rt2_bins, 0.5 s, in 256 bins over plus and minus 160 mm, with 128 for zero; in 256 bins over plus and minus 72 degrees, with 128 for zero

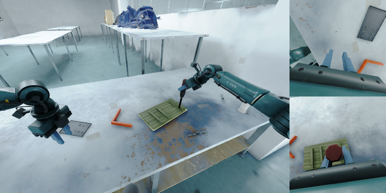R 683 -305 941, 58 31 -76, 48 -88 0, 30. L 410 280 915, 0 0 -100, 97 -26 0, 31. Base. Camera 116 -9 1292, 82 -8 -57, -10 -99 0

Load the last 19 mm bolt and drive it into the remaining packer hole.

0 128 128 127 128 128 128 255 128 128 128 128 128 128 184 128 128 128
